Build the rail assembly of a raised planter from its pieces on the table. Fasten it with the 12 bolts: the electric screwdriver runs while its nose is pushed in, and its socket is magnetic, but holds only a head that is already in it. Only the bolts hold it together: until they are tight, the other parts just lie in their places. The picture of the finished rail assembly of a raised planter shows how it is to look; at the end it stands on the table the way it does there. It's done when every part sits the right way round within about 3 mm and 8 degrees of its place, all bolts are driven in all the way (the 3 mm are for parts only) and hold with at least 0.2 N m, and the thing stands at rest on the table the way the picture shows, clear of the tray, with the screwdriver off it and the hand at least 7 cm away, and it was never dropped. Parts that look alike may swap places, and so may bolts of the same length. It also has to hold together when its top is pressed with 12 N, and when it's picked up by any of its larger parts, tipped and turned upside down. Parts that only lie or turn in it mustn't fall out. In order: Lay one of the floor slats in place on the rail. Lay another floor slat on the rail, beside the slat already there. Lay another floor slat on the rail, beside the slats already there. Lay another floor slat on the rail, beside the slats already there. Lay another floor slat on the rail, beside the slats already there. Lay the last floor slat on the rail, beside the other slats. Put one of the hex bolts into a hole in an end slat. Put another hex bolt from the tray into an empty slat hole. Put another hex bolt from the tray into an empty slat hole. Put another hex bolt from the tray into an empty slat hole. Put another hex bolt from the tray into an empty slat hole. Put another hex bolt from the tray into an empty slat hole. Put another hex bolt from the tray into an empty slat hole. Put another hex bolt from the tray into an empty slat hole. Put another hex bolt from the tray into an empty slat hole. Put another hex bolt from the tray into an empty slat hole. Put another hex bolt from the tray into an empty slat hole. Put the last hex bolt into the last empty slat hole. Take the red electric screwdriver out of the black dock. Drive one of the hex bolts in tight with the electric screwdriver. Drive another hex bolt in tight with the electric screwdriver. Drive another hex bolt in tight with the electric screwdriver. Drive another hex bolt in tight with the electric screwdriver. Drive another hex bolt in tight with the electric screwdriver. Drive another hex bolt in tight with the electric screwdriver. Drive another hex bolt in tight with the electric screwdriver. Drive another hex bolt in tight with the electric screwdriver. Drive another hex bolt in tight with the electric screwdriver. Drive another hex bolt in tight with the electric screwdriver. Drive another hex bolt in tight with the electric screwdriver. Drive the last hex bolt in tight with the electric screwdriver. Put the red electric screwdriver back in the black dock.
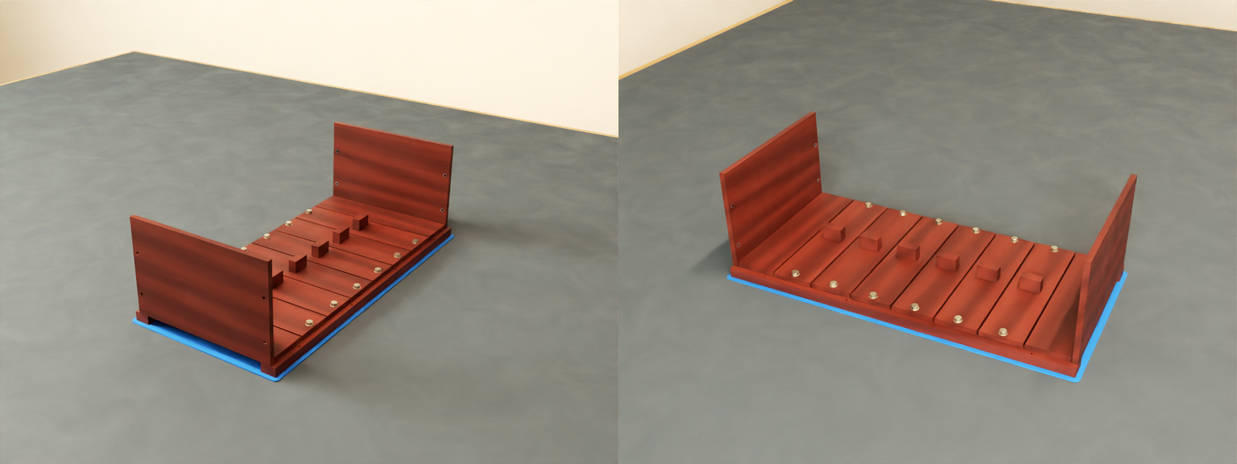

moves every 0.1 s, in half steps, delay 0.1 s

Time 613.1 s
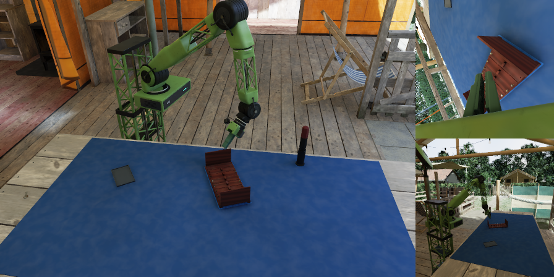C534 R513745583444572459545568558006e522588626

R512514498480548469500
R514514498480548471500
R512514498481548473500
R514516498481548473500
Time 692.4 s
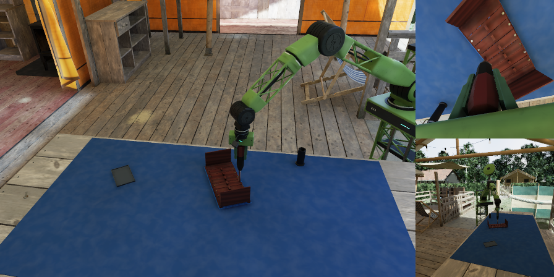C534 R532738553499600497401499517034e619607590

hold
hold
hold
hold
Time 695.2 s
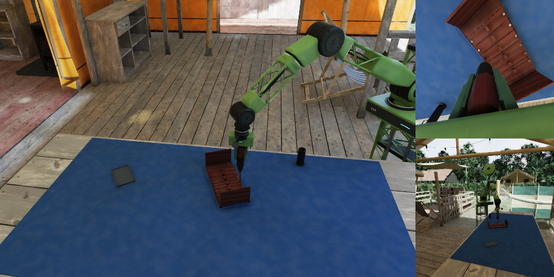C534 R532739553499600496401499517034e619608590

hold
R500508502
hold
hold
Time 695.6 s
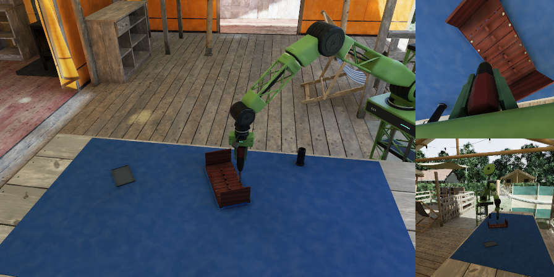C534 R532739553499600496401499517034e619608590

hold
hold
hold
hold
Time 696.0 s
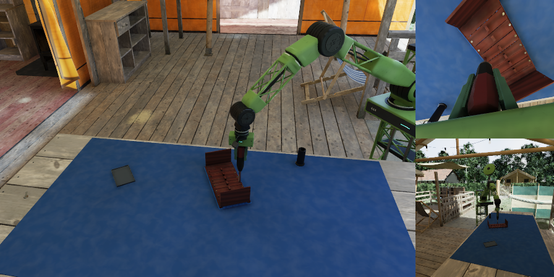C534 R532739553499600496401499517034e619608590

hold
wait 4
R500494502
R502476500
R503468494
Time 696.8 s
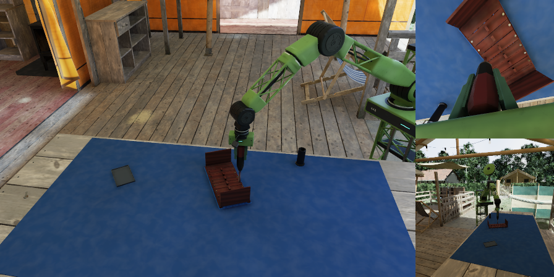C534 R532737553499600496401499517034e620607591

R506464487
R507476475
R511486465
R510492469
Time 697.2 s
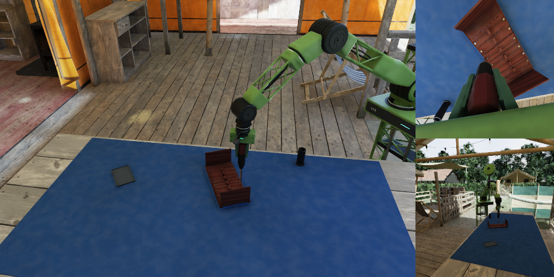C534 R534732548499600497401500517034e622604588

R507496481
R503498490
hold
hold
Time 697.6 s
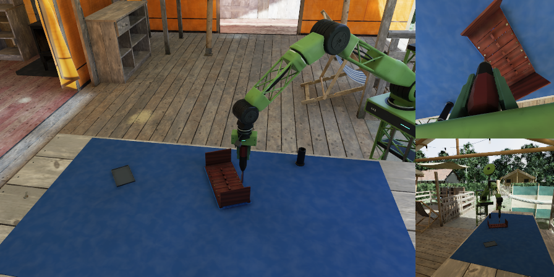C534 R535732545499600497401499517034e623605586

hold
hold
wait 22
R498500498
R497504492
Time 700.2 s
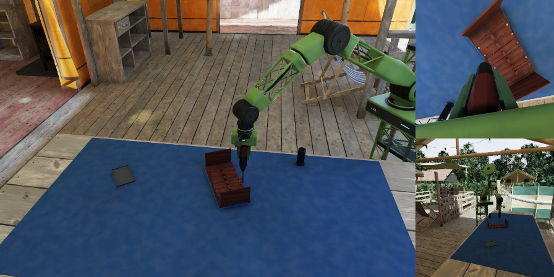C534 R535732545499600496401499517034e623605586

R497508492
R501510496
R500508500
R500508500
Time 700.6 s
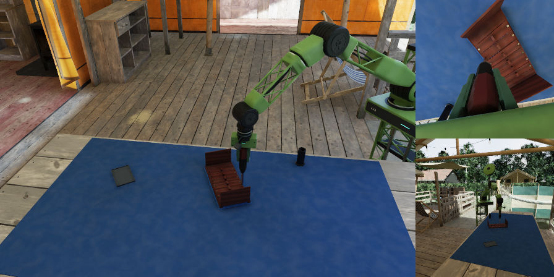C534 R535735544499600497401499517034e622607585

R500508500
R500508500
R500506500
R500508500
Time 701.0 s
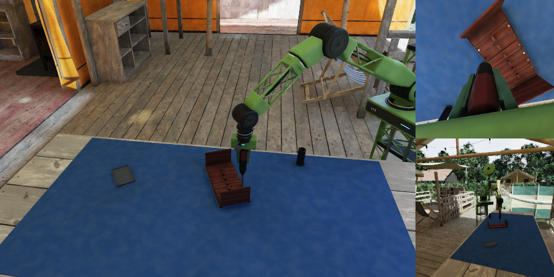C534 R535736544499600496401500517034e621608585

hold
R500506500
hold
R500506500
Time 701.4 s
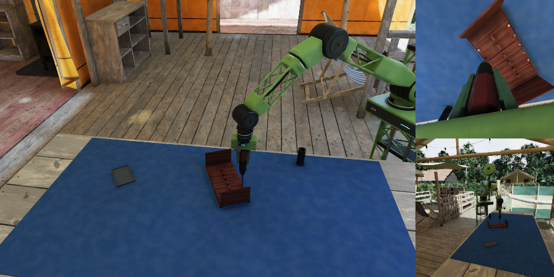C534 R535737544499600496401500517034e621608585

hold
R500506500
R500506500
hold
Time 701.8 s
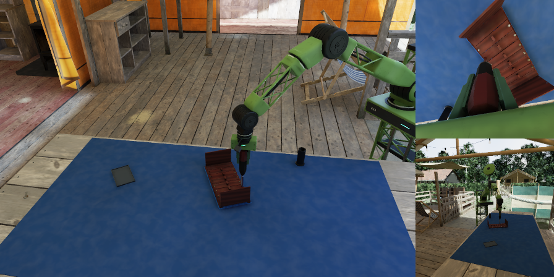C534 R535737544499600496401500517034e621608585

R500506500
R500508500
hold
hold
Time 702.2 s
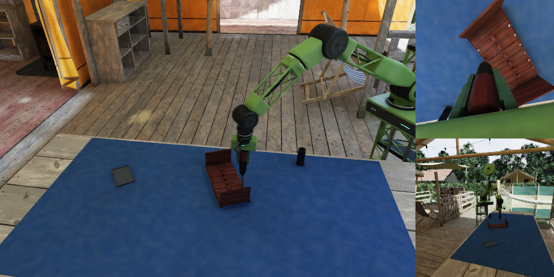C534 R535738544499600496401500517034e621609585

hold
hold
hold
R500508500
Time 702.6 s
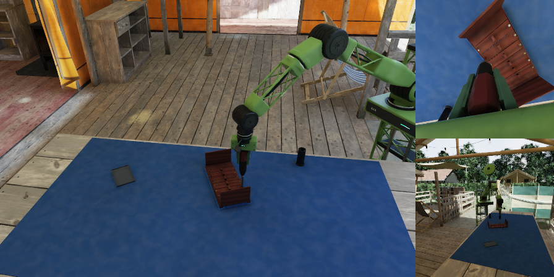C534 R535738544499600496401500517034e621609585

hold
R500506500
hold
hold
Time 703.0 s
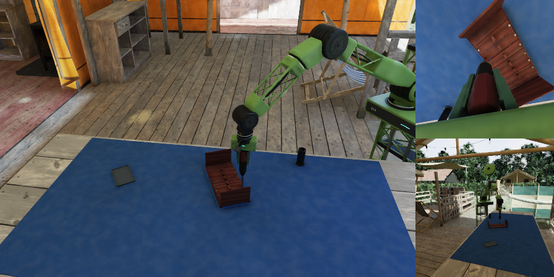C534 R535738544499600496401500517034e621609585

R500508500
hold
hold
hold
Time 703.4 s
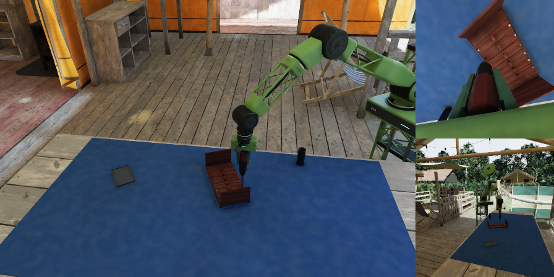C534 R535738544499600496401500517034e621609585

hold
R500508500
hold
hold
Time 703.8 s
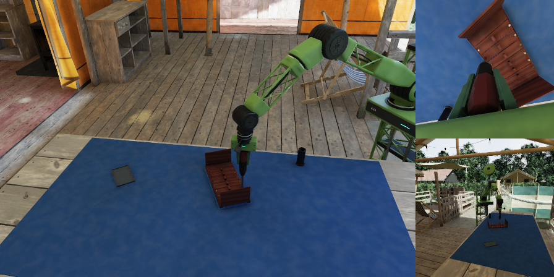C534 R535738544499600496401500517034e621609585

hold
hold
R500508500
hold
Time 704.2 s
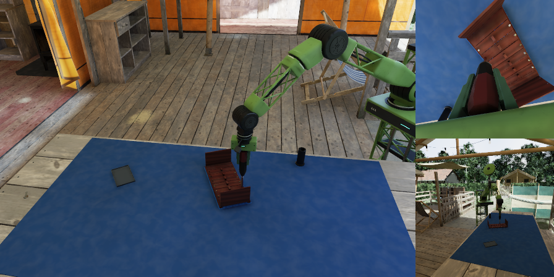C534 R535738544499600496401500517034e621609585

hold
hold
hold
hold
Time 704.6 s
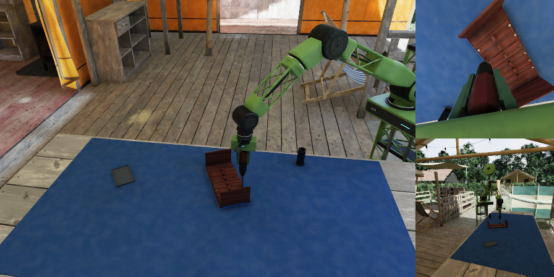C534 R535739544499600496401500517034e621609585

R500508500
hold
hold
hold
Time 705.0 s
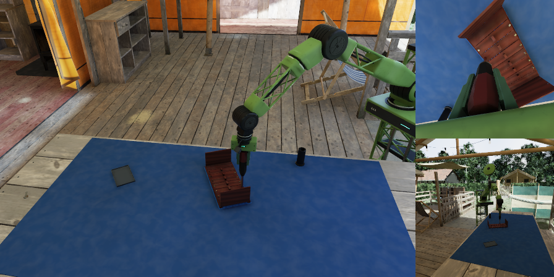C534 R535739544499600496401500517034e621609585

R500508500
hold
hold
hold
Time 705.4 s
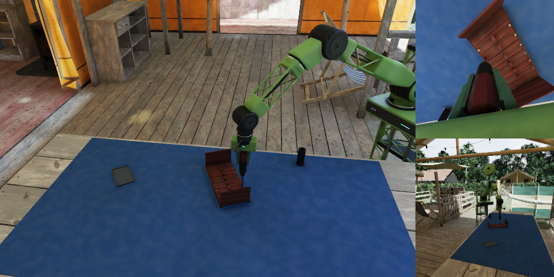C534 R535739544499600496401500517034e621609584

R500508500
hold
hold
hold
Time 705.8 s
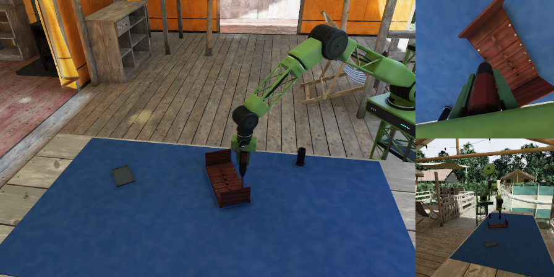C534 R535739544499600496401499517034e621609584

R500510500
hold
R500508500
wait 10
R500500500
R500484500
R501472496
R504466488
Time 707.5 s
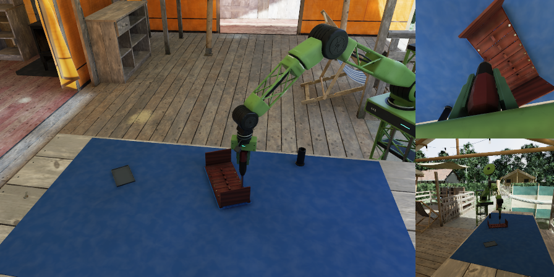C534 R535737544499600496401500517034e622608585

R507468477
R511482467
R509492467
R507496475
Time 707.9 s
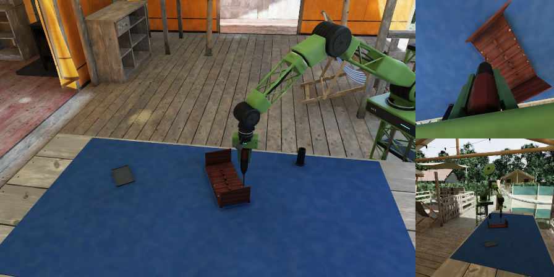C534 R536732537499600497401499517034e624606582

R504498486
R503498494
hold
hold
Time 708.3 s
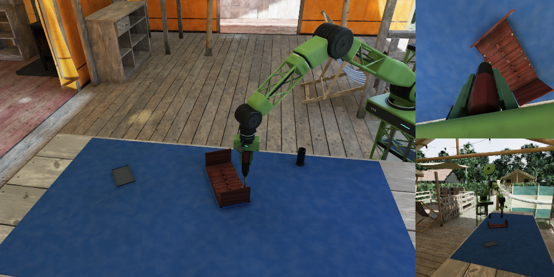C534 R537732536499600497401499517034e624606580

hold
hold
hold
hold
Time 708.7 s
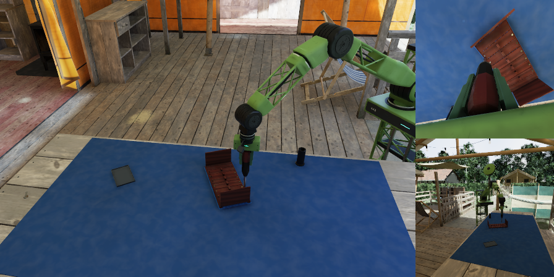C534 R537732536499600497401499517034e624606580

hold
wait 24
R501502496
R501506492
R501510494
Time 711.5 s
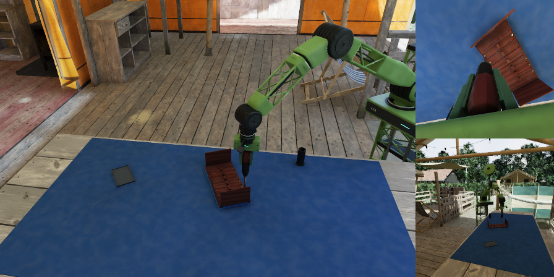C534 R537733535499600497401500517034e624607580

R500508498
R500508502
R500508500
R500508500
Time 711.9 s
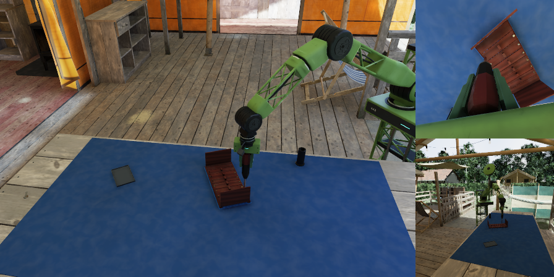C534 R537736535499600497401500517034e624609579

R500508500
R500508500
R500508500
R500506500
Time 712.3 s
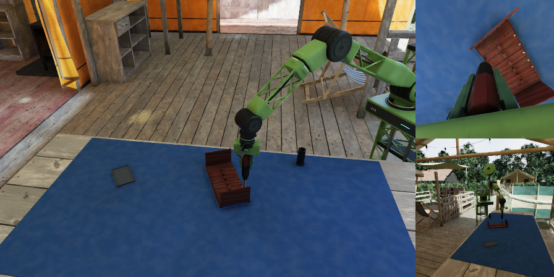C534 R537737535499600497401499517034e623610579

hold
R500506500
R500508500
hold
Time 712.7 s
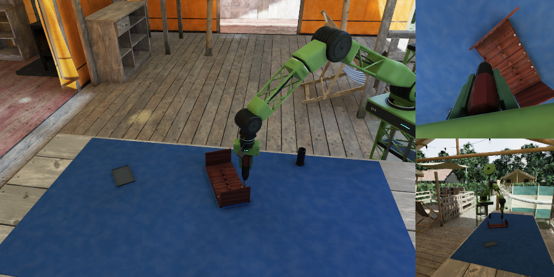C534 R537737535499600497401499517034e623610579

hold
R500508500
hold
R500508500
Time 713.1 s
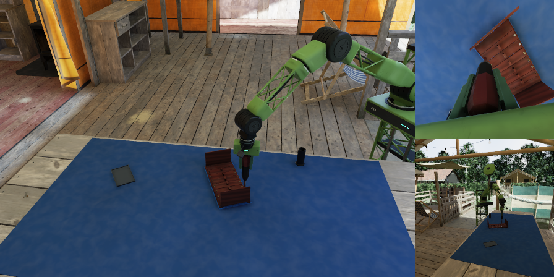C534 R537738535499600497401499517034e623610579

R500508500
hold
R500508500
R500510500
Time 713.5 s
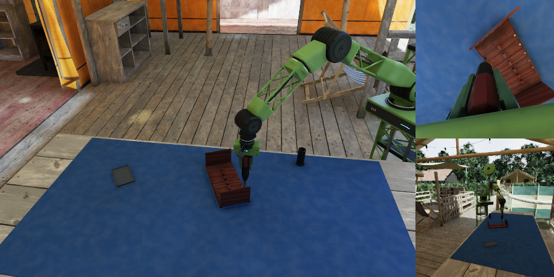C534 R537738535499600497401499517034e623610579

hold
hold
hold
R500510500
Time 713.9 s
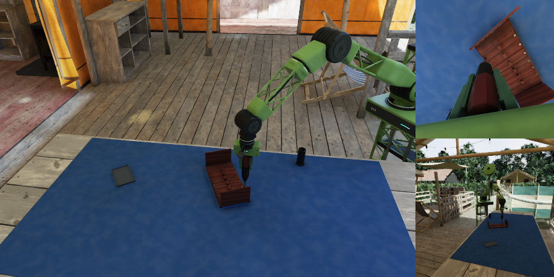C534 R537738535499600497401500517034e623611579

hold
hold
hold
R500510500
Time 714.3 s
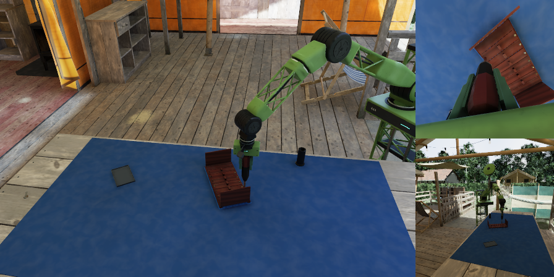C534 R537738535499600497401500517034e623611579

hold
hold
R500510500
hold
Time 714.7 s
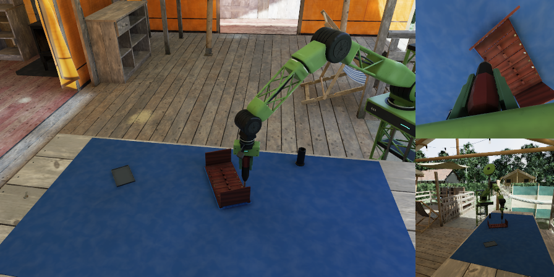C534 R537739535499600497401500517034e623611579

R500510500
hold
R500510500
hold
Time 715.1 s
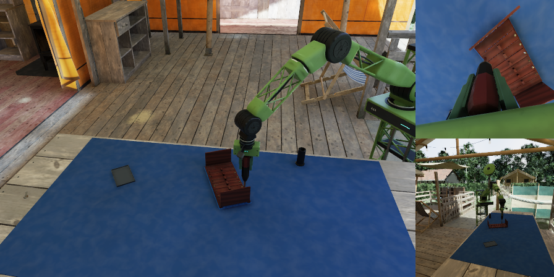C534 R537739535499600497401500517034e623611579

R500510500
hold
R500510500
hold
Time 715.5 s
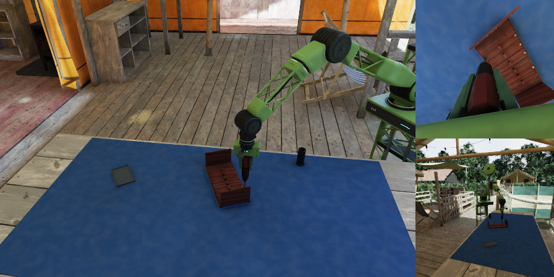C534 R537739535499600497401500517034e623611579

R500510500
hold
hold
hold
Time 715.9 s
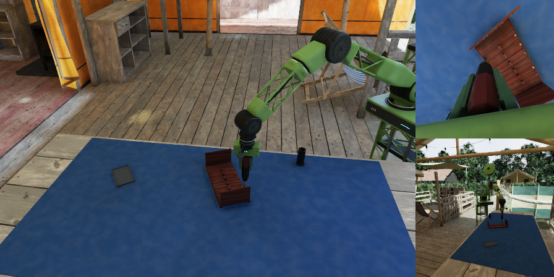C534 R537739535499600497401500517034e623611579

R500510500
hold
hold
hold
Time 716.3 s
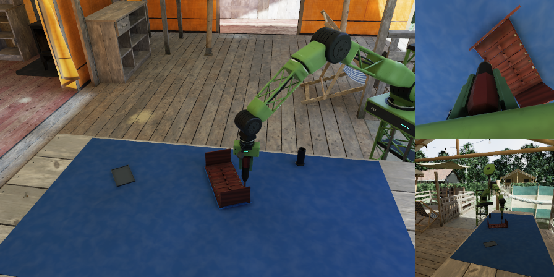C534 R537739535499600497401500517034e622611579

R500510500
hold
hold
hold
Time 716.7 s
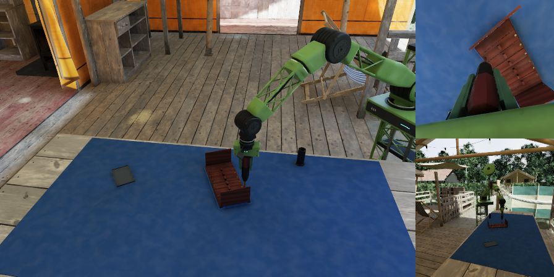C534 R537739535499600497401500517034e622611579

hold
hold
hold
hold
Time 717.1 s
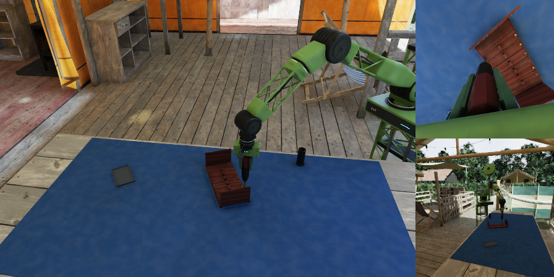C534 R537739535499600497401500517034e622611579

hold
hold
R500508500
hold
R500510500
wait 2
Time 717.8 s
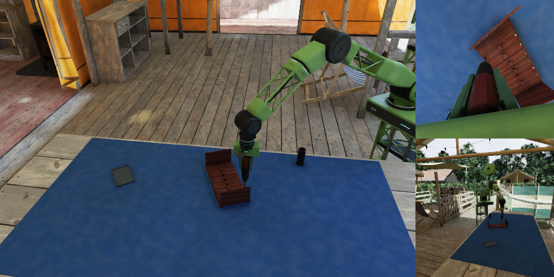C534 R537739535499600497401500517034e622611579

hold
hold
hold
hold
